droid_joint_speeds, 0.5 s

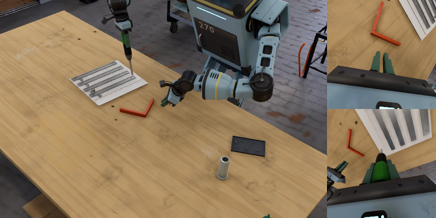R joints 105 67 -74 117 99 -89 72, 431 -291 998, 0 22 -98, -39 -90 -20, 33. L joints 87 33 -83 100 -105 53 8, 494 25 841, 12 -54 -83, -84 -50 21, 10. Torso joints 437. Base. Camera 1605 1013 2036, -58 -51 -64, -68 73 3

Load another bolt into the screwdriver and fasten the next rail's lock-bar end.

[0.02, -0.02, -0.07, 0.27, -0.24, -0.23, -0.12, 1.00, -0.12, 0.57, 0.07, 0.49, -0.30, 0.15, 1.12, 0.91, -0.001, 0.000, 0.000, 0.000]
